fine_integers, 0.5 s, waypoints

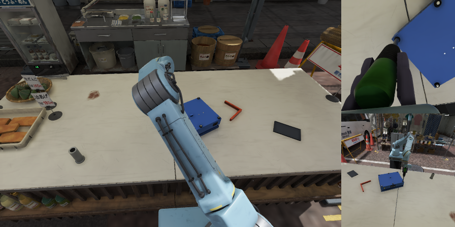R 720 170 252, 33 -3 -94, -6 -100 1, 31. Base. Camera 20 180 801, 69 -4 -72, -6 -100 0
72012,17015,25198,30769,-883,5314,3065,0,0,0

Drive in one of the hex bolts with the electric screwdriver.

72111,16957,24580,30721,-890,5363,44,0,0,-1
